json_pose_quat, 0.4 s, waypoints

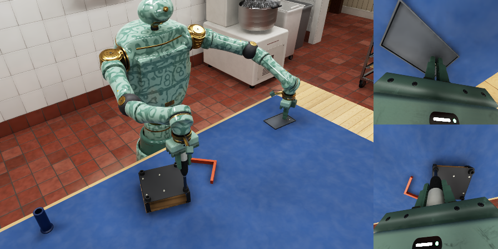R 651 -259 216, 0 0 -100, -8 -100 0, 30. L 517 514 15, 0 0 -100, -37 93 0, 6. Base. Camera 1365 -722 1008, -67 46 -59, 59 81 -5
{"right": {"position": [0.651, -0.259, 0.216], "rotation": [0.001, -0.999, 0.040, 0.001], "gripper": 0.030}, "left": {"position": [0.517, 0.514, 0.015], "rotation": [0.001, -0.187, 0.982, 0.000], "gripper": 0.006}, "base": [0.000, 0.000, 0.000]}

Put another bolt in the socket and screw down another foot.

{"right": {"position": [0.651, -0.260, 0.211], "rotation": [-0.001, -0.999, 0.039, 0.000], "gripper": 0.000}, "left": {"position": [0.507, 0.508, 0.015], "rotation": [0.000, -0.186, 0.983, 0.000], "gripper": 0.000}}
